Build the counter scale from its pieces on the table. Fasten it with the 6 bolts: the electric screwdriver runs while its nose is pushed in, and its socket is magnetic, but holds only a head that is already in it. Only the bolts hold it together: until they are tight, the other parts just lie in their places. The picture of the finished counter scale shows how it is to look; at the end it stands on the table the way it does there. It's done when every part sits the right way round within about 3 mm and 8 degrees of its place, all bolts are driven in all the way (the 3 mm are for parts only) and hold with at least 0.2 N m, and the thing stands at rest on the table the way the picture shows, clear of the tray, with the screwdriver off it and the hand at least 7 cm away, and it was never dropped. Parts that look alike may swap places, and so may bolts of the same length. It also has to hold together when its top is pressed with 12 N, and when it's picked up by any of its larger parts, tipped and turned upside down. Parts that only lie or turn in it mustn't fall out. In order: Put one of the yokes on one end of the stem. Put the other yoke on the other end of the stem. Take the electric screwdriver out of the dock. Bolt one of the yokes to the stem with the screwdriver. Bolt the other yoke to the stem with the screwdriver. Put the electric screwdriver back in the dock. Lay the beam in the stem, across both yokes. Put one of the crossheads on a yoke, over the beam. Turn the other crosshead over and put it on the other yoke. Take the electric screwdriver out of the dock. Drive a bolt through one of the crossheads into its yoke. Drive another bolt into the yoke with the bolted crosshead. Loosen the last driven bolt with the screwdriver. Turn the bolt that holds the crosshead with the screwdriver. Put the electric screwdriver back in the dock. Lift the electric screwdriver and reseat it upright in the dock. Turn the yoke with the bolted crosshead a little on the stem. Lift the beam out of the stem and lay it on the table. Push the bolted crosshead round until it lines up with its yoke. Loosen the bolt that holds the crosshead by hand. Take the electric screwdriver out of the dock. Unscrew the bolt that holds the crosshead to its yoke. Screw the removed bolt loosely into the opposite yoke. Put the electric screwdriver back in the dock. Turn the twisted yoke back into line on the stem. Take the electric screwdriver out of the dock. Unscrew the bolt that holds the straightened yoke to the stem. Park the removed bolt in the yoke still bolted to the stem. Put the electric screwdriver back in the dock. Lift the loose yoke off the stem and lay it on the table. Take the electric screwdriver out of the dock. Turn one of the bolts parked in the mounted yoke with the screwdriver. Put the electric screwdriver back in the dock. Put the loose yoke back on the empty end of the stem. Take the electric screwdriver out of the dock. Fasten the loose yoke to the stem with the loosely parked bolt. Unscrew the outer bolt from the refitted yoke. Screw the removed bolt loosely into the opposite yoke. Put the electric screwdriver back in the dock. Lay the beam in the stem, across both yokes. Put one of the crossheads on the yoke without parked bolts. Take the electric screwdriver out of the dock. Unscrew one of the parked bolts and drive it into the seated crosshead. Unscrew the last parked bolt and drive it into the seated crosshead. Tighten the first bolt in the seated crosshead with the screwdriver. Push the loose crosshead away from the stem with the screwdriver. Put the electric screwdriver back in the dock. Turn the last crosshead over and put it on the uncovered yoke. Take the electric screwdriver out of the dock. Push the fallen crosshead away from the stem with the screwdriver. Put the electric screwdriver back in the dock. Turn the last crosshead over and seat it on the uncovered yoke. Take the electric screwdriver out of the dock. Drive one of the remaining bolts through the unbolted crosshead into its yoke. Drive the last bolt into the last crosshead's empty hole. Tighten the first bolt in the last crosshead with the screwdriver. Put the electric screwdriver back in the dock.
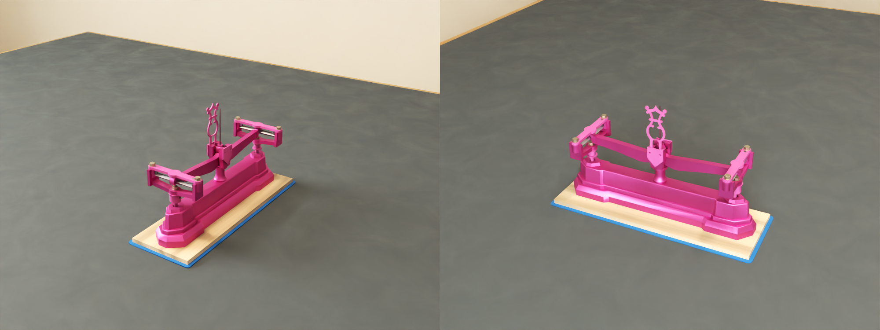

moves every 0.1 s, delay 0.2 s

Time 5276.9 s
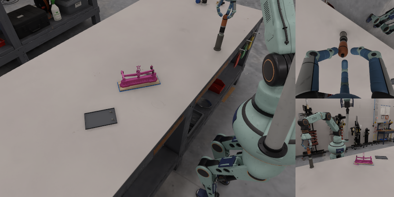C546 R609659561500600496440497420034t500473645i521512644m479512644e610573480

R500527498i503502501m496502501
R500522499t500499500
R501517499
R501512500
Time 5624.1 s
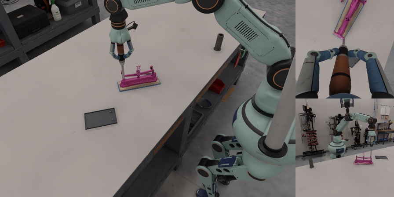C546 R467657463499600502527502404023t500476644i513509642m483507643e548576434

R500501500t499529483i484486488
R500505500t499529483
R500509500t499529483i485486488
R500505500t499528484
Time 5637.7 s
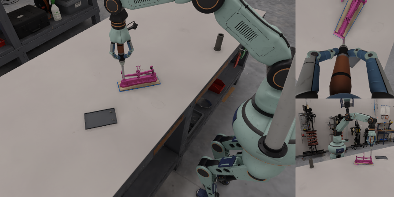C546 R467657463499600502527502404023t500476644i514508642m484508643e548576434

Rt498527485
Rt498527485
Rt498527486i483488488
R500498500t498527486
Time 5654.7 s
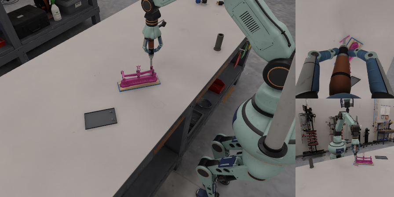C546 R501674500500600501528501404023t500476644i514508642m485508643e562571451

R494494491t498526486
R495495493t498526486
R497497496t498526486
Rt498526486
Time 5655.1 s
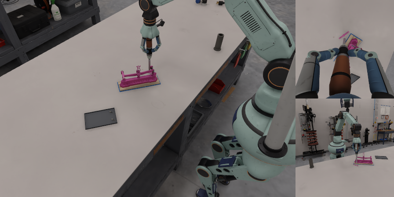C546 R499671495500600501528501404023t500476644i514508642m485508643e562569448

Rt498526486
Rt498526486
Rt498526486
Rt498526486
Rt498526486
Rt498526486
Rt498526486
Rt498526486
Rt498526486
Rt498526486
Rt498526486
Rt498526486
Rt498526486
Rt498526486
Rt498526486
Rt498526486
Rt498526486
Rt498526486
Rt498526486
Rt498526486
Rt498526486
Rt498526486
Rt498526486
Rt498526486
Rt498526486
Rt498526486
Rt498526486
Rt498526486
Rt498526486
Rt498526486
Rt498526486
Rt498526486
Rt498526486
Rt498526486
Rt498526486
Rt498526486
Rt498526486
Rt498526486
Rt498526486
Rt498526486
Rt498526486
Rt498526486
Rt498526486
Rt498526486
Rt498526486
Rt498526486
Rt498526486
Rt498526486
Rt498527486
Rt498527486
Rt498526486
Rt498526486i483488488
Rt498526486
R500501500t498526486
R500504501t498526486
R500508502t498526486
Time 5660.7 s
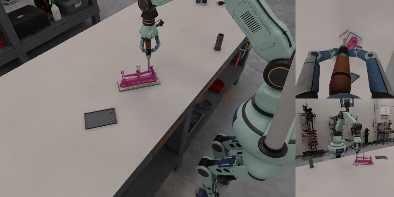C546 R498671495500600501528501404023t500476644i514508642m485508643e561569448

R501510503t498526486
R501509502t498526486
R501506501t498526486
R500503500t498526486
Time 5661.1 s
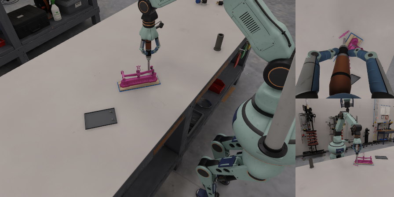C546 R498675496500600501528501404023t500476644i514508642m485508643e560571449

Rt498526486
Rt498526486
Rt498526486
Rt498526486
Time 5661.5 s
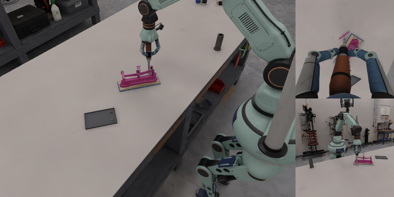C546 R498676496500600501528501404023t500476644i514508642m485508643e560572450

Rt498526486
Rt498526486
Rt498526486
Rt498526486
Rt498526486
R500500500t498526486
R500501500t498526486
R500501500t498526486
R500502500t498526486
R501502500t498526486
R501501500t498526486
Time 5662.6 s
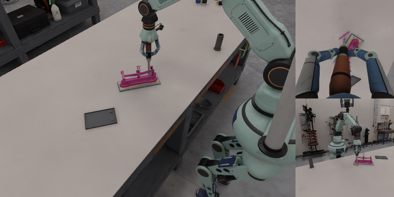C546 R498677496500600501528501404023t500476644i514508642m485508643e560572450

R501501500t498526486
R500502499t498526486
Rt498526486
R500499500t498526486
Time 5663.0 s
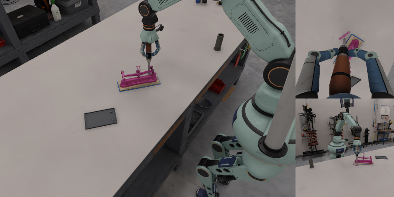C546 R498678496500600501528501404023t500476644i514508642m485508643e560572450

Rt498526486
Rt498526486
Rt498526486
Rt498526486
Rt498526486
Rt498526486
Rt498526486
Rt498526486
Rt498526486
Rt498526486
Rt498526486
Rt498526486
Rt498526486
Rt498526486
Rt498526486
Rt498526486
Rt498526486
Rt498526486
Rt498526486
Rt498526486
Rt498526486
Rt498526486
Rt498526486
Rt498526486
Rt498526486
Rt498526486
Rt498526486
Rt498526486
Rt498526486
Rt498526486
Rt498526486
Rt498526486
Rt498526486
Rt498526486
Rt498526486
R500499501t498526486
R500499502t498526486
R500499503t498527486
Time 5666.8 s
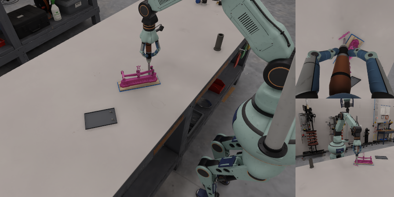C546 R498678496500600501528501404023t500476644i514508642m485508643e560573450

R500499503t498527486
R501499504t498526486
R503499505t498526486
R504499505t498526485
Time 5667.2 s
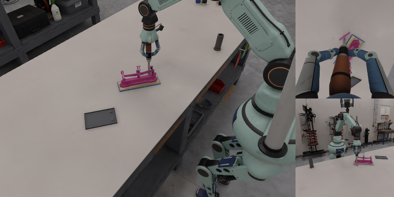C546 R498678497500600501528501404023t500476644i514508642m485508643e560573451

R504499504t498527485
R504499504t498526486
R503499504t498526486
R503499505t498526486
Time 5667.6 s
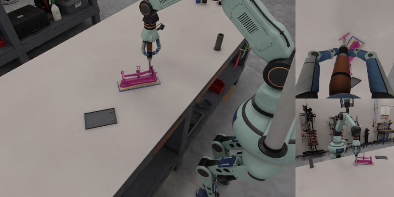C546 R500678499500600501528501404023t500476644i514508642m485508643e560573452

R503499505t498527485
R503499505t498527485
R503499505t498526485
R503499504t498526486
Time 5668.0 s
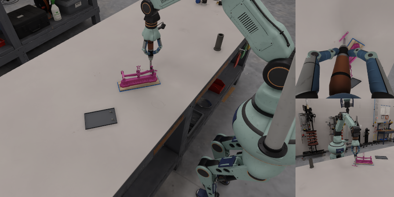C546 R501678501500600501528501404023t500476644i514508642m485508643e561573453

R503499504t498526486
R503499505t498526485
R503499504t498526485
R502499503t498526485
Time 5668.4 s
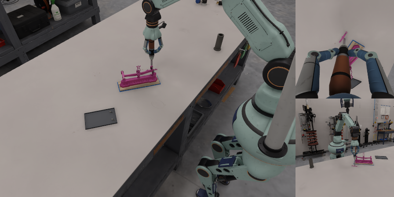C546 R502678503500600501528501404023t500476644i514508642m485508643e561574454

Rt498526486
Rt498526486
Rt498526486
Rt498526486
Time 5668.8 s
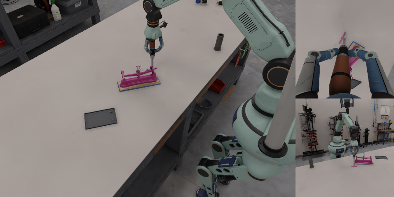C546 R503678504500600501528501404023t500476644i514508642m485508643e562574454

Rt498526485
Rt498526485
Rt498526486
Rt498526486
Rt498526486
Rt498526485
Rt498526485
Rt498526486
Rt498526486
Rt498526485
Rt498526485
Rt498526485
Rt498526486
Rt498526486
Rt498526485
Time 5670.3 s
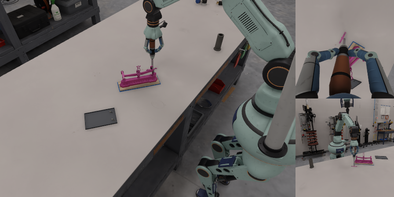C546 R503678504500600501528501404023t500476644i514508642m485508643e562574454

Rt498526485
Rt498526485
Rt498526486
Rt498526486
Rt498526486
Rt498526485i482489487
Rt498526485
Rt498526486
Rt498526486
Rt498526486
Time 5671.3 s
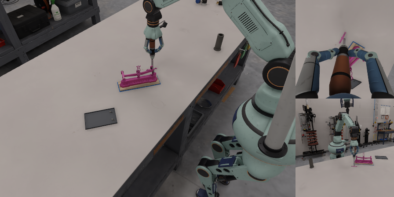C546 R503678504500600501528501404022t500476644i514509642m485508643e562574454

Rt498526486
Rt498526486
Rt498526485i483488487
Rt498526485
Rt498526486
Rt498526486
Rt498526486
Rt498526486
Rt498526486
Rt498526486
Rt498526485
Rt498526485
Rt498526486
Rt498526486
Rt498526486
Rt498526485
Rt498526485
Rt498526486
Rt498526486
Rt498526486
Rt498526485
Rt498526485
Rt498526485
Rt498526486
Rt498526486
R500500501t498526486
R499500503t498526485
R498499504t498526485
R498499505t498526485
R499500505t498526486
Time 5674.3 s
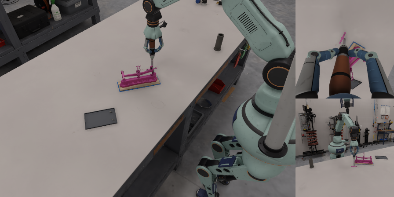C546 R503678505500600501528501404022t500476644i514509642m485508643e561575455

R498499505t498526486
R498499504t498526486i483487488
R499498503t498526486
R500496501t498526485
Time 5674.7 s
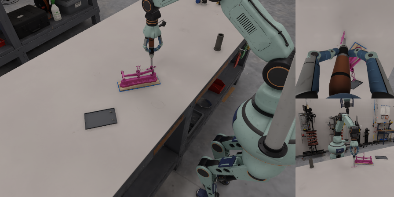C546 R502678507500600501528501404022t500476644i514509642m485508643e561576456

R500493499t498526485
R500488498t498526485
R500485498t498526485
R501487499t498526485
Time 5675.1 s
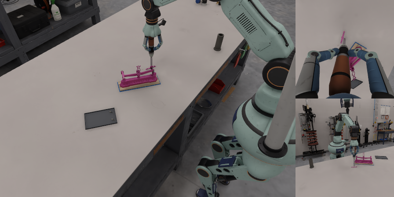C546 R502676507500600501528501404023t500476644i514508642m485508643e561576456

R501491499t498526485
Rt498526486
Rt498526486
R500499500t498526485
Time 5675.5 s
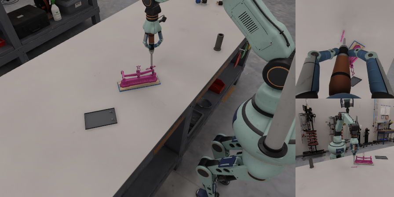C546 R502671507500600501528501404023t500476644i514508642m485508643e562573454

Rt498526485
Rt498526485
Rt498526486
Rt498526486
Rt498526486
Rt498526485
Rt498526485
Rt498526486
Rt498526486
Rt498526486
Rt498526486
Rt498526486
Rt498526486
Rt498526486
Rt498526486
Rt498526486
Rt498526486
Rt498526486
Rt498526486
Rt498526486
Rt498526486
Rt498526486
Rt498526486
Rt498526486
Rt498526486
Rt498526486
Rt498526486
Rt498526486
Rt498526486
Rt498526486
Rt498526486
Rt498526486
Rt498526486
Rt498526486
Rt498526486
Rt498526486
Rt498526486
Rt498526486
Rt498526486
Rt498526486
R503498502500501500500t498526486
R507495504500502500500t498526486
R514491508499504500500t498526486
R522487512499506500500t498526486
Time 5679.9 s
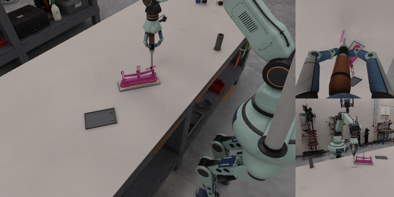C546 R503671508500600501526501404023t500476644i514508642m485508643e563573454

R531484517499508500500t498526486
R538483519499510499500t498526486
R542482521499510499500t498526486
R542482522500510499500t498526486
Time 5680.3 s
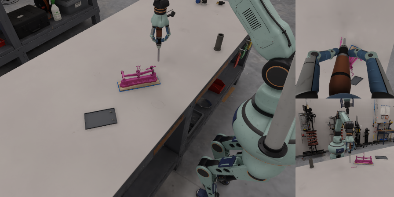C546 R514665514500600499517499401022t500476644i514508642m485508643e568569456

R542484522500510498500t498526486
R544485522500511498500t498526486
R544487521500511499500t498526486
R544486520501510499500t498526486
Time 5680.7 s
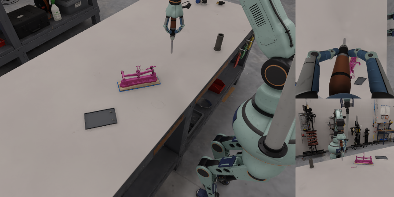C546 R533658524501600499501499400022t500476644i514508642m485508643e577564458

R545486520501510499500t498526486
R545486520501511500500t498526486
R545487520501511500500t498526486
R546488521501511499500t498526486
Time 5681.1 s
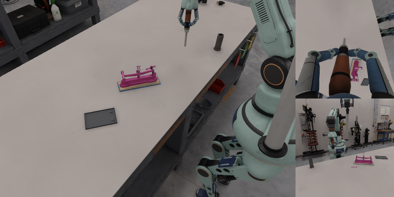C546 R555652534501600499482500402022t500476644i514508642m485508643e588559460

R546489521501511499500t498526486
R545490520502511499500t498526486
R545491520502510499500t498526486
R544491521502510500500t498526486
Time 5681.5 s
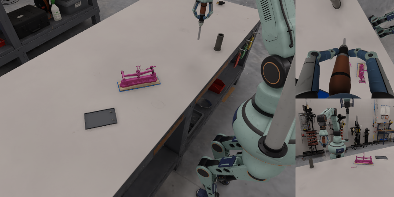C546 R575647543502600501466501406022t500476644i514508642m485508642e596559462

R544493522502511500500t498526486
R544495521501511500500t498526486
R541496519501510500500t498526486
R536497517501509500500t498526485
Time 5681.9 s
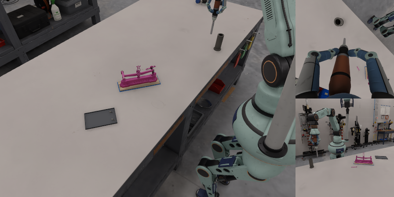C546 R592645552502600503453503412022t500476644i514508642m485508642e601560466

R529498514500507500500t498526485
R520500510500505500500t498526486
R511501505500503500500t498526486
R504500501t498526485
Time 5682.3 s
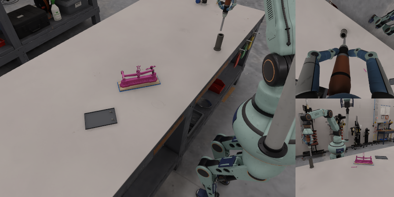C546 R608644559501600502441502419022t500476644i514508642m485508642e609564472

Rt498526485
R500499500t498526485
Rt498526486
Rt498526486
Rt498526485
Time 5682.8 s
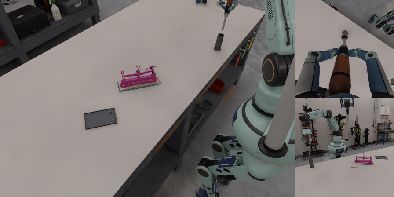C546 R609644560501600502441503420022t500476644i514508642m485508642e609565473

Rt498526485
Rt498526485
Rt498526485
Rt498526485
Rt498526486
Rt498526485
Rt498526485
Rt498526485
Rt498526485
Rt498526485
Rt498526485
Rt498526485
Rt498526485
Rt498526485
Rt498526485
R500500500t498526485
R500502500t498526485
R500503501t498526485
R500504501t498526485
R500505500t498526485
R499505500t498526485
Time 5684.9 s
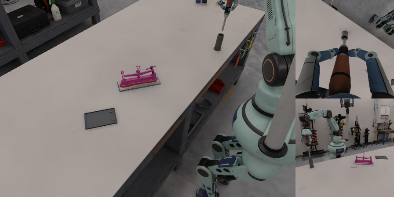C546 R609646560501600502441503420022t500476644i514508642m485508642e609565473

R499505500t498526485
R500505500t498526485
R500505500t498526485
R500504500t498526485
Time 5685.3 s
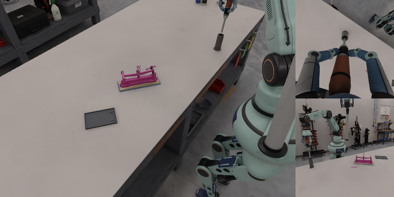C546 R608648560501600502441503420022t500476644i514508642m485508642e609566474

R500504500t498526485
R501505500t498526485
R501504500t498526485
R500503500t498526485
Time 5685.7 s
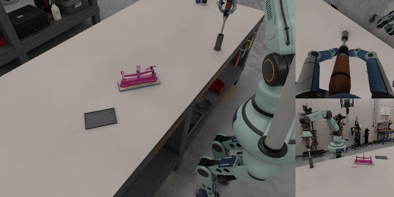C546 R609651560501600502441503420022t500476644i514508642m485508642e609566475

R500503500t498526485
R500504500t498526485
R500504500t498526485
R500504500t498526485
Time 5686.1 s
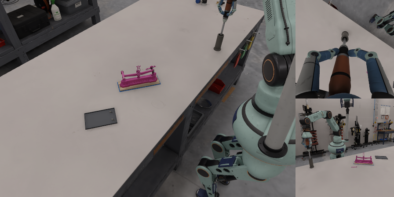C546 R609652560501600502441503420022t500476644i514508642m485508642e609567475

R500503499t498526485
R500502499t498526485
Rt498526485
Rt498526485
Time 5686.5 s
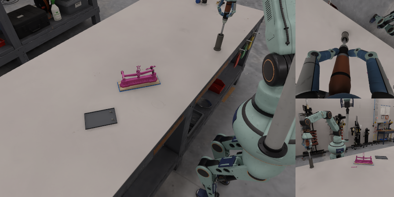C546 R609655560501600502441503420022t500476644i514508642m485508642e609567475

Rt498526485
Rt498526485
Rt498526485
Rt498526485
Rt498526485
Rt498526485
R500500500t498526485
R500503500t498526485
R500508499t498526485
R500514499t498526485
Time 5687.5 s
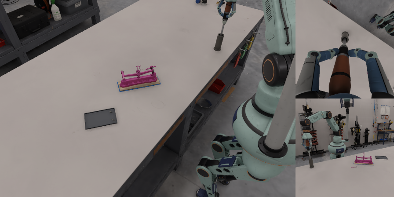C546 R609656560501600502441503420022t500476644i514508642m485508642e609567476

R500519500t498526485
R501523500t498526485
R501525499t498527485
R500523500t498527485
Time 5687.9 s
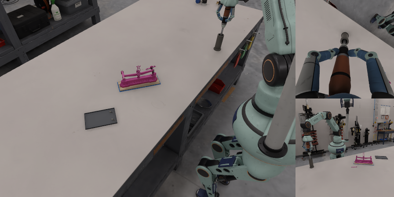C546 R609663560501600502441502420022t500476644i514508642m485508642e609569477

R499518500t498526485
R500512500t498526485
R500507500t498526485
Rt498527485
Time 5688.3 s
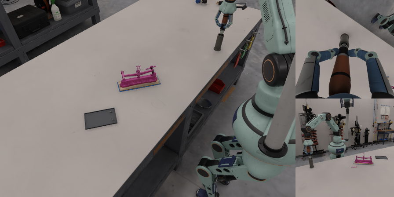C546 R609673560501600502441502420022t500476644i514508642m485508642e609573480

Rt498527485
Rt498526485
Rt498526485
Rt498527485
Rt498527485
Rt498527485
Rt498526485
R500500500t498526485
R500501500t498527485
R500503500t498527485
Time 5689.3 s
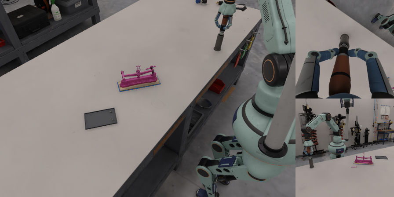C546 R609673560501600502441503420022t500476644i514508642m485508642e608573480

R500504500t498527485
R500504500t498527485i484486487
R500504500t498527485
R500505500t498526485
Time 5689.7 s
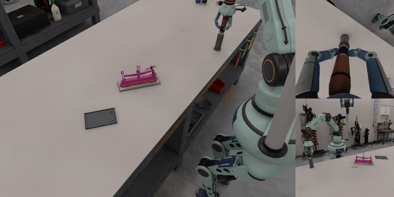C546 R609675560501600502441503420022t500476644i514508642m485508642e608574481

R500505500t498526486i483487488
R501504500t498526486
R500499500t498527485m525479477
Rt498527485
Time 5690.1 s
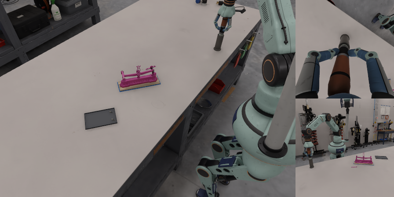C546 R609677560501600502441503420022t500476644i515508642m486508642e608575481

Rt498527485
Rt498527485
Rt498527485
Rt498527485
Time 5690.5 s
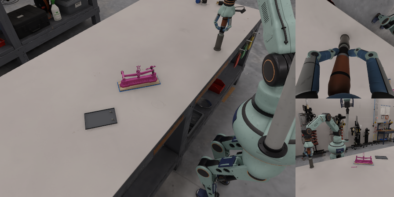C546 R609676560501600502441503420022t500476644i515508642m486508642e608575481

Rt498527485
Rt498527485
Rt498527485
Rt498527485
R501500500t499522489i486489491m522484483
Rt499509497i494496497m509492495
Rt500499500i501500500m499500500
Rt500497500i502501500m498501500
Rt500496500i504502500m496502500
Rt500488501i513508503m486507502
